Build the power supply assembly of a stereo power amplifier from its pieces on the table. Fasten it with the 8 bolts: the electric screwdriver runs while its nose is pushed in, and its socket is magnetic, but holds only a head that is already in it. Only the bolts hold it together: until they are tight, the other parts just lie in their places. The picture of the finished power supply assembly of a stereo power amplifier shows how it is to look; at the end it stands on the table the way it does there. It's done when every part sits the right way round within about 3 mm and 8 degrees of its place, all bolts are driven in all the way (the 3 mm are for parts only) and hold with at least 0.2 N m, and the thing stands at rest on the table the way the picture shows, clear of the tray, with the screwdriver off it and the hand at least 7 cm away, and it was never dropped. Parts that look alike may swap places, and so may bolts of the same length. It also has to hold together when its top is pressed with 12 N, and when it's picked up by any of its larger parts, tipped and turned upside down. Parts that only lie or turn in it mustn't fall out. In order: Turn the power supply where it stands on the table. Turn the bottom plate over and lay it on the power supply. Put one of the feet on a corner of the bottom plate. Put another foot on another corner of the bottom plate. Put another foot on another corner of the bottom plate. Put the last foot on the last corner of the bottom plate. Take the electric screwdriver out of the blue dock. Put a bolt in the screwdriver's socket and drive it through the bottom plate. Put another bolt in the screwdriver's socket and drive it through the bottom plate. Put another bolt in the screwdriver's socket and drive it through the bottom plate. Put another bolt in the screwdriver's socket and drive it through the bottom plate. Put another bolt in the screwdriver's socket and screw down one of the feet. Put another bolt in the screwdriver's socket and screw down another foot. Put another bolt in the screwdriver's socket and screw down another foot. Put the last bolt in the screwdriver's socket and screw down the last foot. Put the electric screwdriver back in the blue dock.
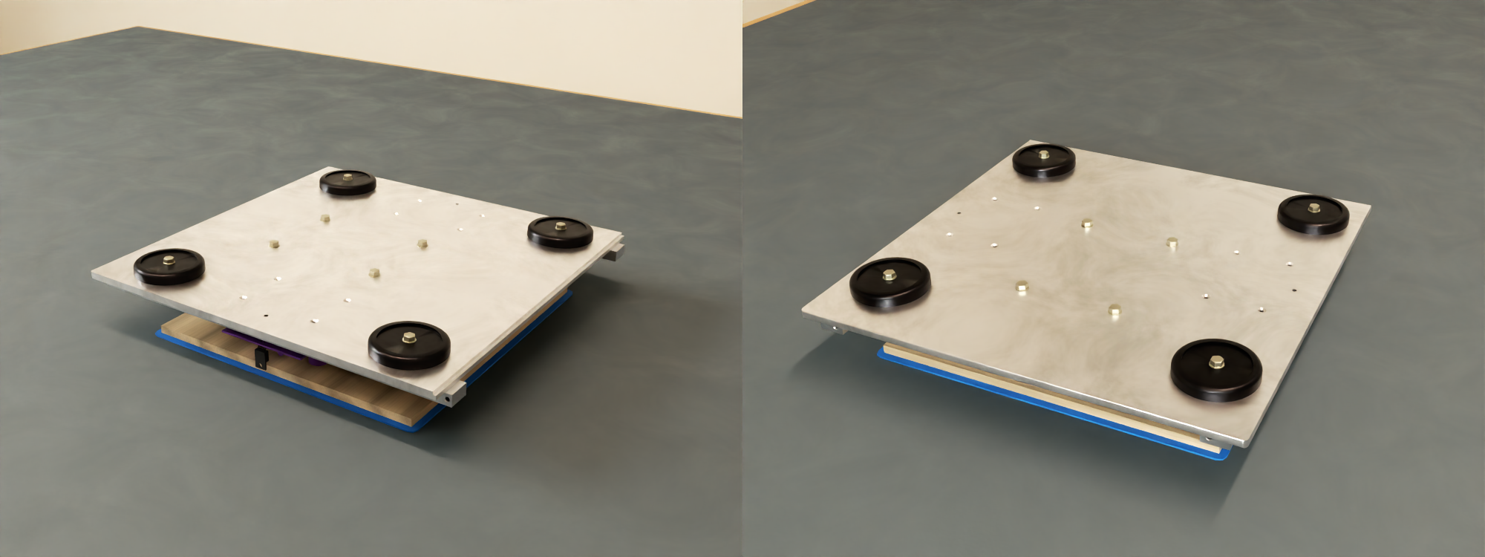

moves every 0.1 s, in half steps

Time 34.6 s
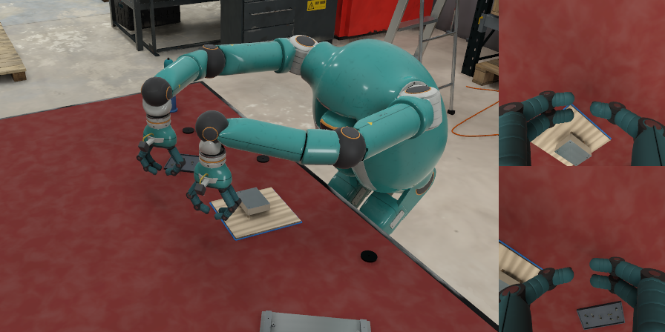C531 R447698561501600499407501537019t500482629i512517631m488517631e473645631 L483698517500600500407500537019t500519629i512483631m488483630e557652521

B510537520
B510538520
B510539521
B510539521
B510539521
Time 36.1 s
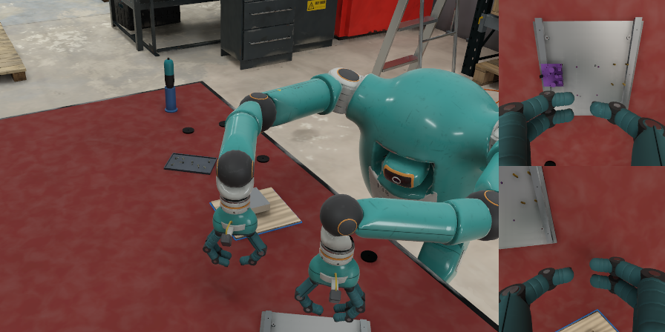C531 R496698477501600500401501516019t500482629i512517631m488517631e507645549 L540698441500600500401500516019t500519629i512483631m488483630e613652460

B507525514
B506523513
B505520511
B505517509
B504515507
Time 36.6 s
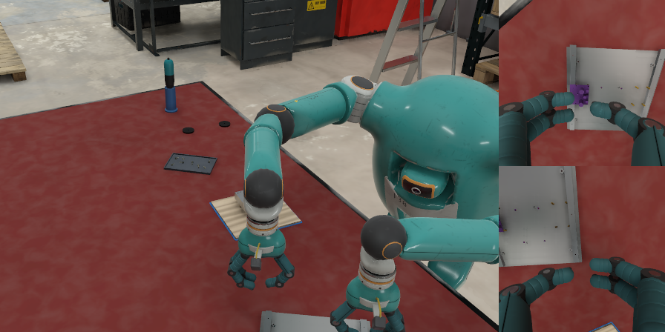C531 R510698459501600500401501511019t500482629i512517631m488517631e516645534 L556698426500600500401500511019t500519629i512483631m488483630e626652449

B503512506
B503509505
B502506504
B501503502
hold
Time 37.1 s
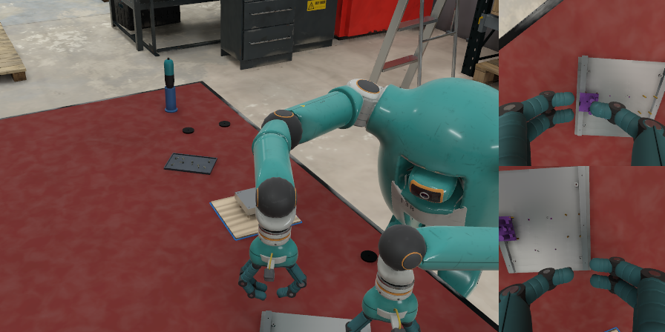C531 R514698453501600500400501509019t500482629i512517631m488517631e520645528 L561698421500600500400500509019t500519629i512483631m488483630e631652446

hold
hold
hold
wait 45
R500502500 L500502500
R499514501 L499514501
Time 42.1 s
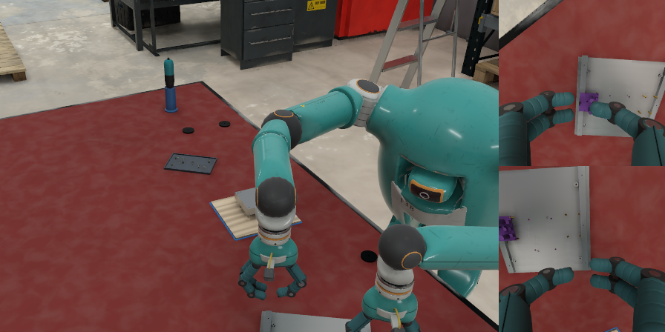C531 R514698453501600500400501509019t500482629i512517631m488517631e520645528 L561698421500600500400500509019t500519629i512483631m488483630e631652446

R496530501 L497530503
R494552503 L494550505
R496570504 L493566507500502500500
R496574504501502501500 L494572505
R497566503 L497566503
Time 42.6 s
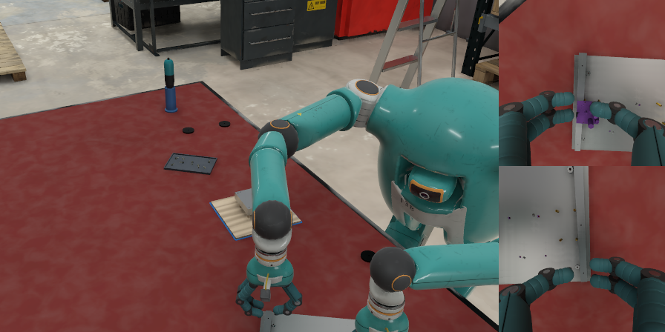C531 R513713454500600500401500510019t500482629i512517631m488517631e518653529 L560712422500600500400500510019t500519629i512483631m488483630e631660446

R499552501 L500552500
R500536500 L500538500
R500524500 L500524500
R500512500 L500514500
R500506500
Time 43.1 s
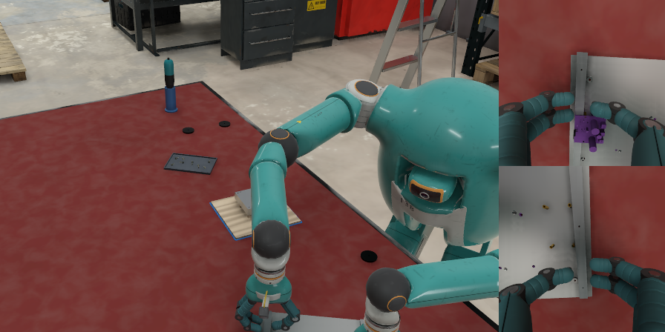C531 R513722454500600500401500510019t500482629i512517631m488517631e518658529 L560722422500600500400500510019t500519629i512483631m488483630e631664446

hold
hold
hold
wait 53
R500504500 L501506499
R501514504 L501514499
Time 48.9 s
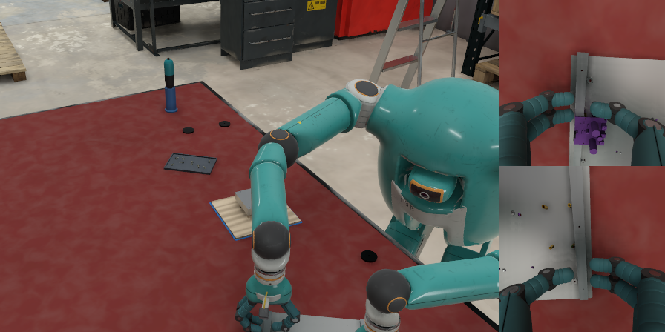C531 R513723454500600500401500510019t500482629i512517631m488517631e518658529 L560723422500600500400500510019t500519629i512483631m488483630e631665446

R501522504499502499500 L502520496
R500524503 L500522497
R501520501 L501518499500500503500
R503514500 L500512500
R501510499 L501506499500500500500
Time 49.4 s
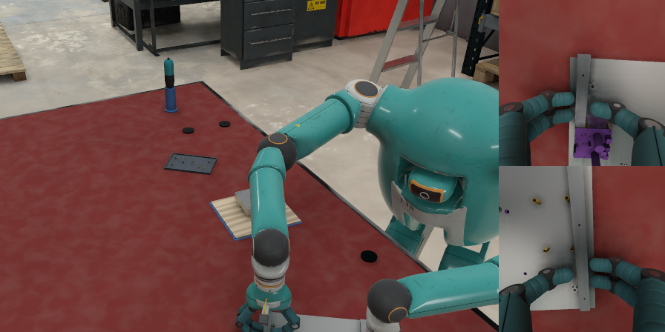C531 R513728455501600500401501511019t500482629i512517631m488517631e518661529 L560727422499600500400499510019t500519629i512483631m488483630e631667446

R500508500 L500504500
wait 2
R500504500
hold
Li500499500
hold
Rm500501501
Rt500502501m500500501 Lt500499500i500501500
Rt500506500i500495500m500496500 Lt500495500i500505500m500504501
Rt500505500
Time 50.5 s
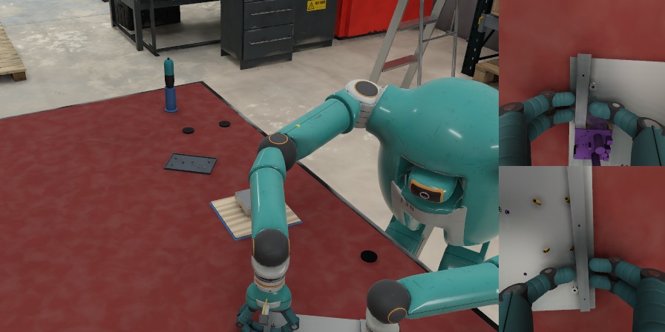C531 R513728455501600499401501511014t500485629i512516630m488516630e518661529 L560728422499600500400499510015t500516629i512485630m488484631e631667447

R500504503t500504500m500495500 L499498499t500496500i500505500m500505500
Rt500500501i500500501m500498500 Lt500497500i500505500m500505500
Rt500503497i500497498m500497498 L499500501t500499499i500502499m500502499
Rt500508494i500492496m500493496 Lt500495496i500505497m500506497
Rt500512492i500489494m500490495 Lt500490493i500509494m500509494
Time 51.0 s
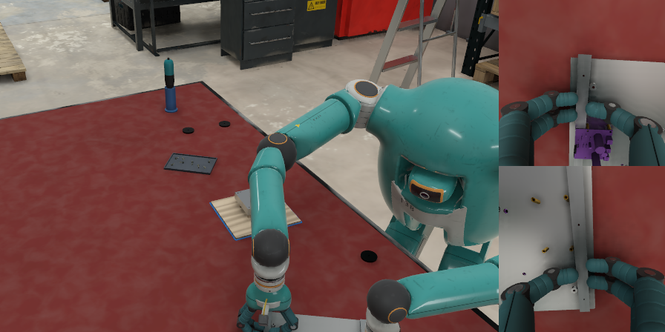C531 R513728455501600499401501511008t500487628i512513629m488513629e518661530 L560728422499600500400499510009t500513629i512488631m488487631e631667447

R500502500 Lt500490493i500510494m500510494
Rm500490495 Lt500488493i500512494m500512494
Rt500512493i500489495m500489495
R500500500 L499498501
L499496501m500512493
R501496499 L499494501
R501492499 L499492501i500512493
R501488499t500513492i500488494m500488494 L499486501t500487492i500513493m500513493
R503482500 L499480501
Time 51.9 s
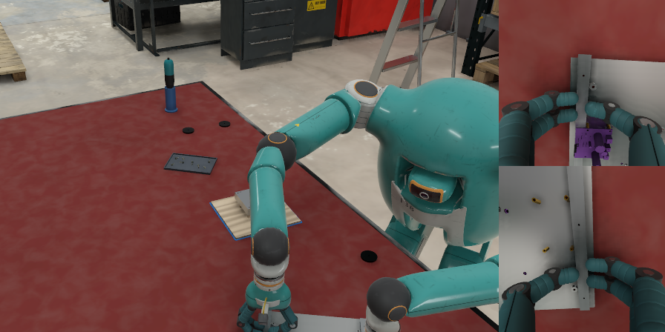C531 R513727455501600500401501511007t500488629i512512631m488513631e518660530 L560726422500600500400499510007t500512629i512488631m488488631e631667446

R503484500 L500484500
R500488500m500488493 L499490501i500513492m500513492
Ri500488493 L499494501
hold
hold
hold
R503498500
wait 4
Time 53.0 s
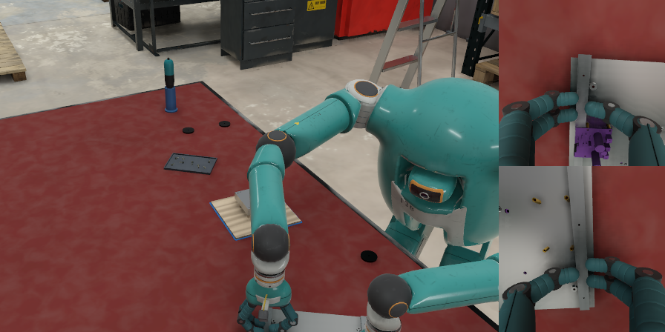C531 R513725455501600500401501511007t500488630i512512631m488513631e517659530 L560724422499600500400499510007t500512630i512488632m488488632e631666446

R503492500 L500492503
R503484500 L501486504
R503468503501494501500m500488492 L508470514501494501500
R505454506501488501500 L517456527501488501500
R512444510499482501500 L531446548500482500500
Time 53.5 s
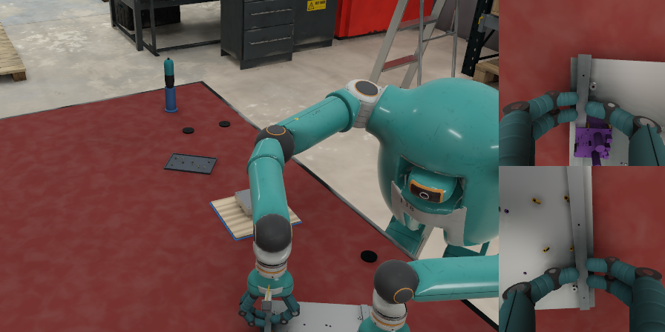C531 R514718456500600500400500505007t500488630i512512631m488513631e516656530 L563718426499600500400499504007t500512630i512488632m488488632e635664444

R518440516500474500500 L541442568500474500500e558478474
R522444518500468500500 L547446579500468500500
R528454518500466500500 L549456585500466500500
R529466517500466500500 L548470587503466500500
R532482517501466499500 L547482585503466500500
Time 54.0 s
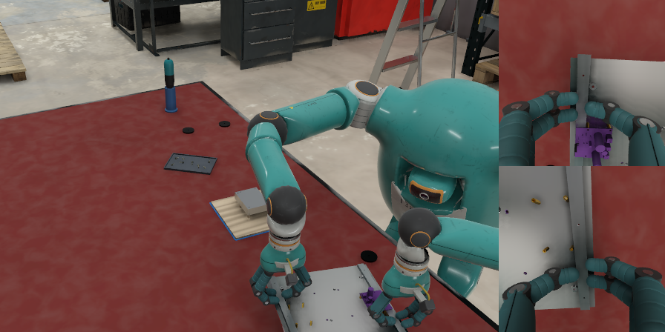C531 R520707461500600500403499475007t500488630i512512631m488513631e512650535 L576707447498600500404498474007t500512630i512488632m488488632e650660438

R535490517501466499500 L544490585501466499500
R535492517500464500500 L544494588501464499500
R538496517500464500500 L539496589501464499500
R538498517500466500500 L535496588501466499500
R538498517501468499500 L532496585503466500500e496486501
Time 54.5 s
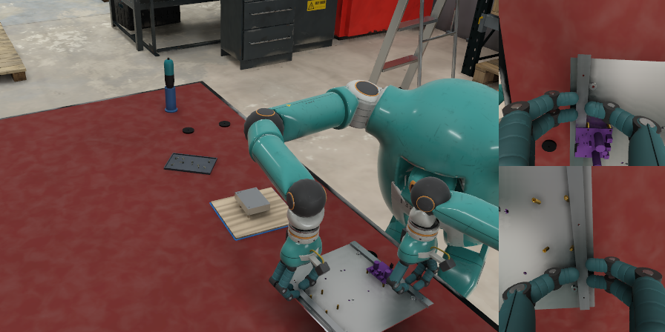C531 R529706466500600500417499444007t500488630i512512631m488513631e510649538 L587706471499600499417498444007t500512630i512488632m488488632e654661438

R538498517501470499500 L530496579501468499500e491474503
R531498512500476500500 L523496560500476500500
R521500508500484500500 L514500539500484500500
R510500505500492500500 L506500521501490499500
R504496502
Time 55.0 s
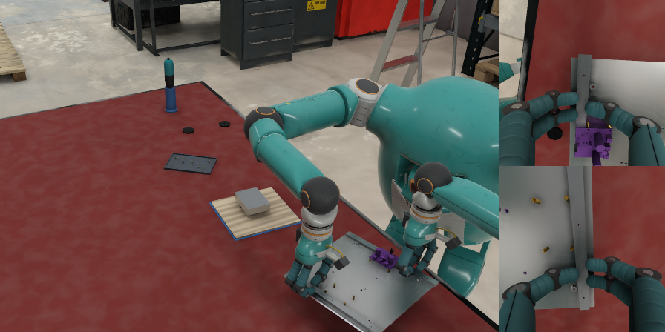C531 R535706468500600500427500431007t500488630i512512631m488513631e510649539 L592706483499600499428498431007t500512630i512488632m488488632e651658438

hold
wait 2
B500500499
L500498500 B500498493
Lm500513491 B499493482
B499488469
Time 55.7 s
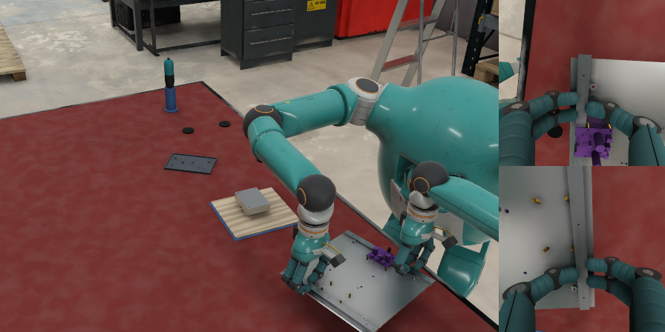C531 R532706471500600500426500433007t500488630i512512631m488513631e508649542 L589706484499600499426499432007t500512630i512488632m488488632e647658439

B498484457
B498481447
Rt500512492 B497478438
Lt500488492 B497476432
B496474427
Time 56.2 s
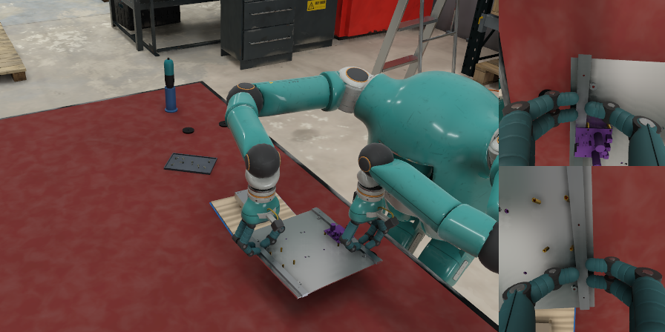C531 R509706499500600500414500448007t500488630i512512631m488513631e498649578 L567706501499600500415499447007t500512630i512488632m488488632e611658447

B496474426
R501496501 B496474427
B497475430
B497477435
B497480442
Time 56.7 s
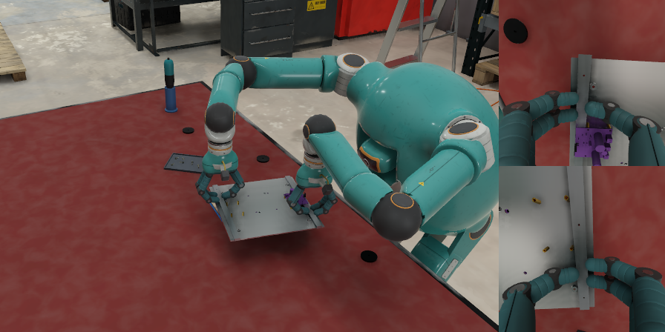C531 R483706552500600499403500476007t500488630i512512631m488512631e496649626 L539706537499600500403499475007t500512630i512488632m488488632e569658469

B498483452
B499487464
B499491475
B500496488
hold
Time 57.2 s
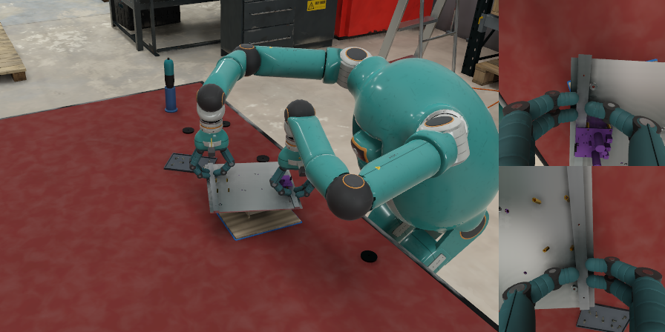C531 R477706576500600499401500488007t500488630i512512631m488512631e499649648 L531706554499600500401499487007t500512630i512488632m488488632e553658483

hold
hold
hold
hold
hold
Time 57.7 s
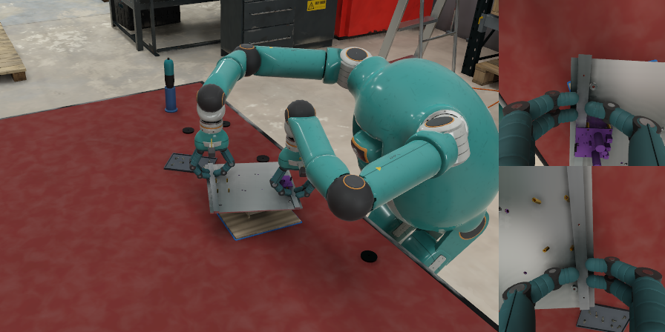C531 R477706575500600500401500488007t500488630i512512631m488512631e499649647 L531706553499600500401499487007t500512630i512488632m488488632e553658483

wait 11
Rm500487491
hold
hold
hold
hold
R500502500 L501504501
R501514501 L500516503
R500528503 L498528504
R500536503501500499500 L498536504501500499500
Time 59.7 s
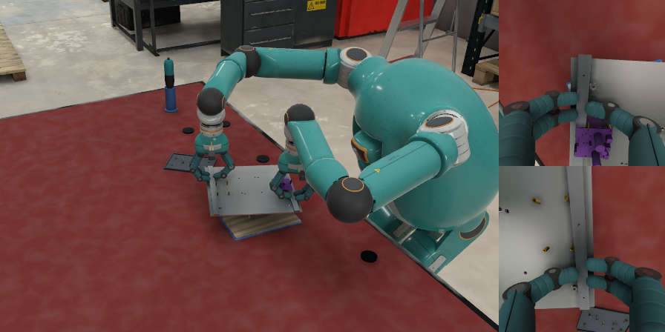C531 R477709576500600500401500488007t500488630i512512631m488512631e499650647 L531709554499600500401499487007t500512630i512488632m488488632e553661483

R501538501503500497500 L501536501503500497500
R501528499506500497500 L500526500506500497500
R501520499 L500516500506498497500
R501512499501500499500 L500508500
R500508500 L500504500501500499500
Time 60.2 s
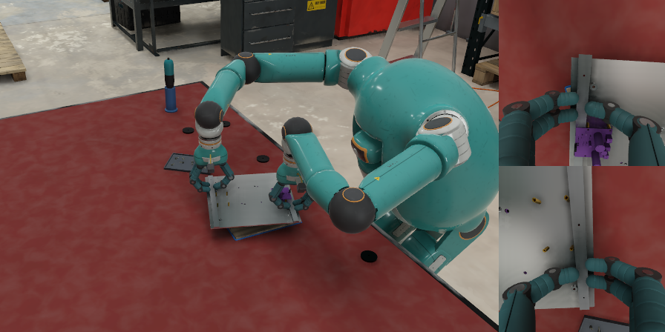C531 R477717576502600503401503488007t500488630i512512631m488512631e499654645 L531717554501600503401501486007t500512630i512488632m488488632e554666482

R500504500 L500502500
R501502499
L500500500
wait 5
Rt500511492m500488492
R500502500t500506497i500494497m500494497 L500502500t500494497i500506497m500506497
Rt500499500i500501500m500500501 Lt500501500i500500501m500500501
Rt500498500i500502500m500502500 Lt500502500i500498500m500498500
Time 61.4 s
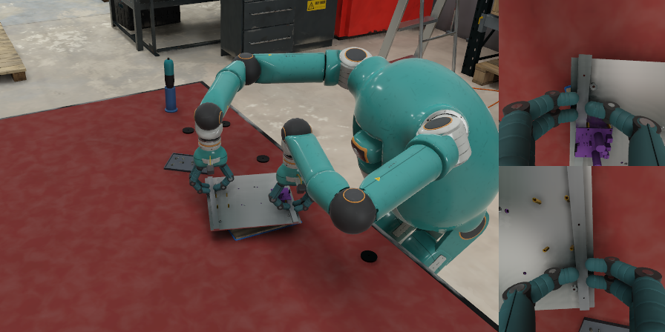C531 R477718576502600503401503488007t500488630i512512631m488512631e499655645 L531717554501600504401502487007t500512630i512488631m488488631e555666482

Rt500497500i500503500m500503500 Lt500503500i500497500m500497500
Rt500495500i500505500m500505500 Lt500505500i500495500m500495500
Rt500494500i500505500m500505500 Lt500505500i500495500m500495500
Rt500495500 Li500496499m500496499
Ri500501500 Lm500498499
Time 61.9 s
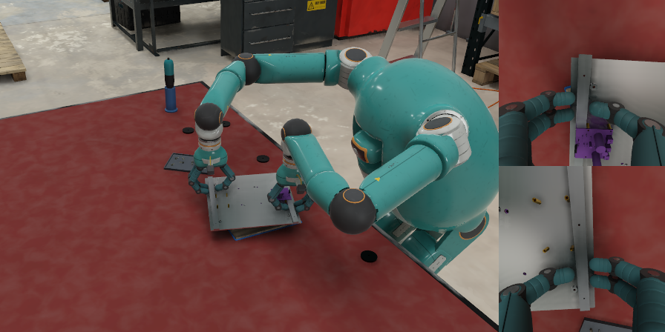C531 R477718576502600503401503488017t500482630i512517631m488517631e499655645 L531717554501600504401502487017t500518630i512484632m488484632e555666482

Rt500499500
hold
Rt500501500
R500498500 L500498500
R500488500 L499488501
R500474500t500499500i500501500 L499474501
R500460500t500491501i500509500m500509500 L501460501t500509500i500492500m500491500
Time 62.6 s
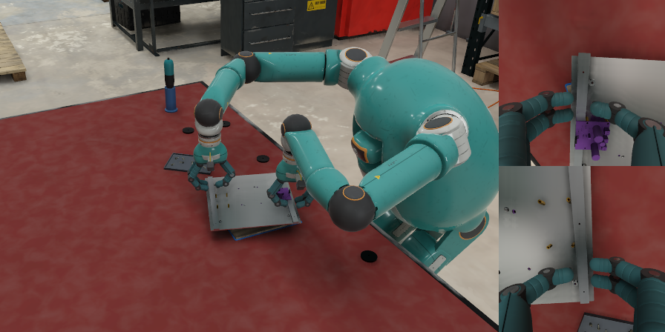C531 R477714576502600503401502488020t500481630i512518631m488518631e499653645 L531713554501600504401502487020t500519630i512482631m488482631e554665482

R500452500t500490501i500510500 L503450500t500510500i500490500m500490500
R500462500501500499500 L501460499
R500482500t500496500 L500484500
R500498500t500499499
hold
hold
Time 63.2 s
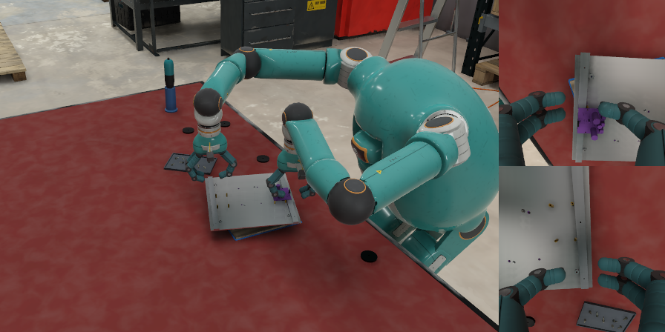C531 R477708576503600503401503488038t500472629i512527631m488527631e499650645 L531707554501600504401502487040t500529630i512472631m488472631e553660482

hold
Lt500503504i500497504m500496504
Lt500513512i500484513m500484513
Lt500533516i500467516m500467516
Lt500536512i500464512m500464512
Lt500529505i500470504m500470504
Lt500518500
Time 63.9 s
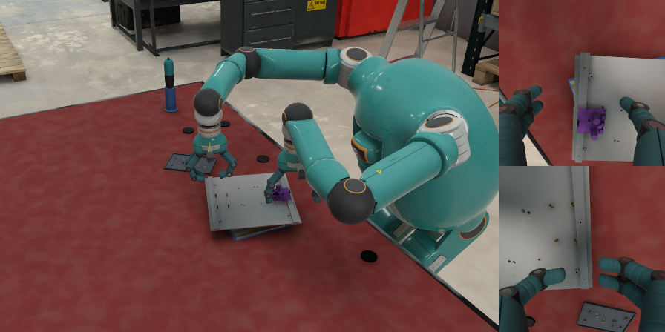C531 R477708576503600503401503488038t500472629i512527631m488527631e499650645 L531707554501600504401502487116t500566647i512433648m488433648e553660482

Lt500509499i500493499m500493499
hold
Li500499500
hold
Rt500495505i500505504m500505504
Rt500482514i500518513m500518513
Rt500466517i500535516m500535516
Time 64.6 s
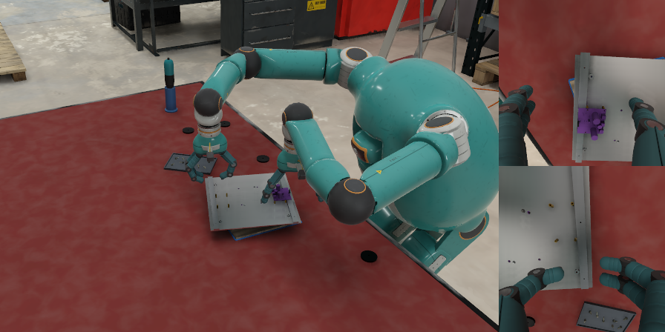C531 R477708576503600503401503488050t500466635i512533636m488533636e499650645 L531707554501600504401502487126t500575646i512426647m488427647e553660482

Rt500460511i500539511m500539511
Ri500525504m500525504
Rt500484498i500514499m500514499
Ri500506499m500506499
Rt500498499
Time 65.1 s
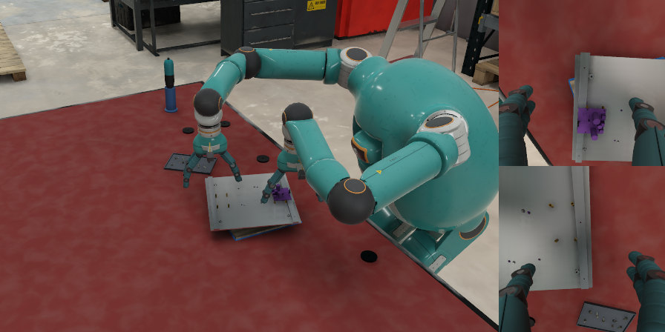C531 R477708576503600503401503488126t500425646i512572647m488572647e499650645 L531707554501600504401502487126t500575646i512426647m488427647e553660482

hold
hold
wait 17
R504492507494510500500 L496492493504510502500
R509482516486522497500t500502500i500498500m500498500 L489484485513522505500t500499500i500502500m500501500
R517470530473540492500 L481476471527540511500t500496501i500503501m500503501
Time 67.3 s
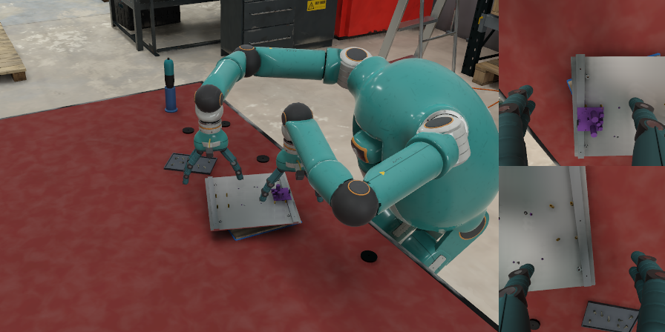C531 R478707577503600500400503493126t500425645i512574646m488574646e499650650 L530706553501600506400501492126t500575646i512426647m488427647e556660479

R527464543462558486500t500503500i500497500m500497500 L473470459539558516500t500490504i500508503m500508503
R534466551457568480500t500505500i500495500m500495500 L466472452543564523500t500479505i500516504m500516504
R533472554456568473500t500505500i500495500m500494500e540504637 L465480451544566530500t500466505i500526505m500527505
R531480553456566464500t500512500i500488500m500488500 L465488451544566536500t500474502i500520503m500520503e572562466
R532488555455566457500i500488500m500488500 L461494449544564544500t500475499i500520501m500520501e558604492
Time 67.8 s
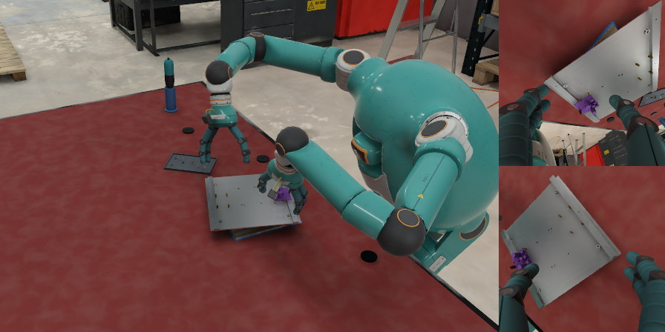C531 R487698590510589456418532547115t500433646i512566647m488565647e508650685 L521698541495587548416470546077t500544652i512449652m488450652e577669464

R533496556455564452500t500509500i500489500m500488500 L461502449543562552500t500489497i500510499m500510499e546620514
R536508556455560443500t500506500i500489500m500488500 L464514449543558555500t500487495i500513497m500512497e536610524
R535516552457554442500t500505500i500488500m500488500 L465522451540552558500t500492494i500509496m500509496
R531530545461544443500t500506500i500488500m500488500 L466534458538542558500t500473487i500534487m500534487
R523540533469534452500t500507500i500488500m500488500 L471544469529532549500t500465484i500537487m500538487
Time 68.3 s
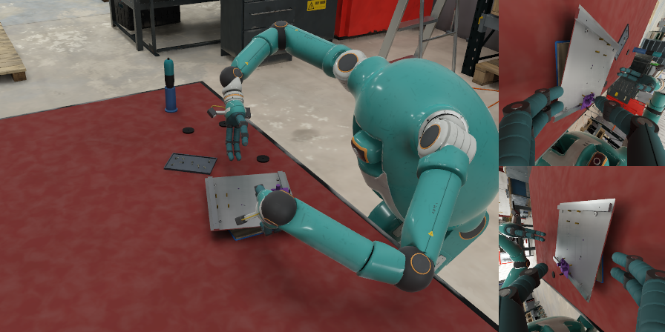C531 R496700603513557419479581554085t500445646i512547647m488546647e529650711 L511701528490556582474419552034t500523644i512471647m488472647e586695470

R515550516480522470500t500508500i500488500m500488500 L481552488517518530500t500468485i500533488m500533488
R508552500489510483500t500509500i500488500m500488500 L489552502508508514500t500483492i500516495m500516495
R505550490t500509500i500488500m500488500 L495550510503504506500t500520510i500485507m500485507
R503544489t500509500i500488500m500488500 L500544511i500485507
R503530492t500509500i500488500m500488500 L500532508
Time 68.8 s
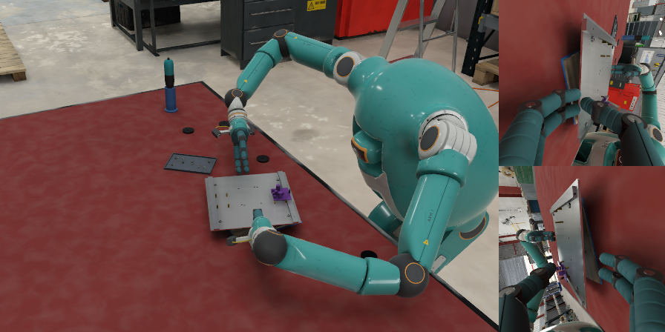C531 R498712604512547412498588547058t500456646i512532647m488531647e531658712 L508714528490546588492411546000t500507640i512491643m488491643e587703475

R502516496t500511500i500489500m500495500 L500518506
Rt500512500i500495500m500495500
R500502500t500512500i500496500m500496500
Rt500513500
Rt500506498i500493498m500494498
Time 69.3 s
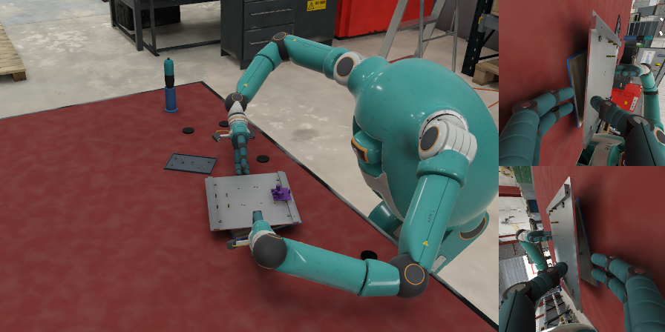C531 R499715603512547413498588547032t500472646i512521647m488521647e530660712 L508717529490547588492412546023t500520645i512481647m488481646e587704476

Rt500517494i500486495m500486495
Rt500525488i500479491m500479491
Rt500522490i500484493m500483493
Rt500491505i500511504m500511504
hold
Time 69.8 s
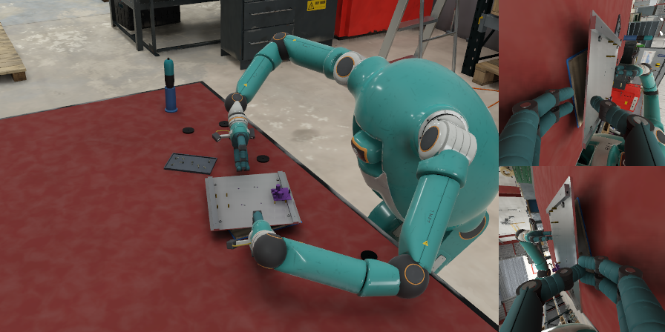C531 R499715603512547413498588547000t500495638i512505641m488505641e530660712 L508717529490547588492412546023t500520645i512481647m488481646e587704476

hold
hold
hold
hold
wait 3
R500502497 L499500501
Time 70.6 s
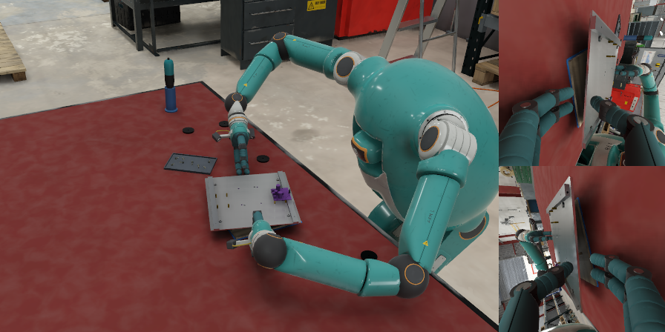C531 R499715603512547413497588547023t500479646i512519646m488520646e530660712 L508717529490547588492412546023t500520645i512481647m488481646e587704476

R500502494 L500500506
R500502489 L498500513
R504500480 L499502520
R507500475 L498500527
R507502472 L498500530
